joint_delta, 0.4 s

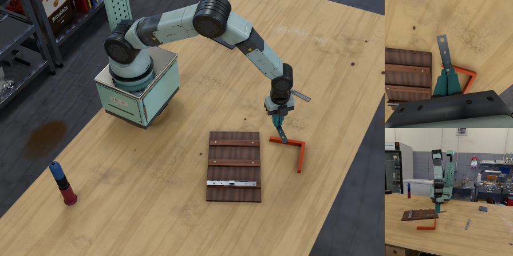R joints -8 55 10 89 -13 37 71, 524 108 98, 0 0 -100, 72 69 0, 7. Camera 917 -1001 1465, -37 53 -77, 86 51 -6

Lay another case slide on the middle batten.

R523455424586596453725497
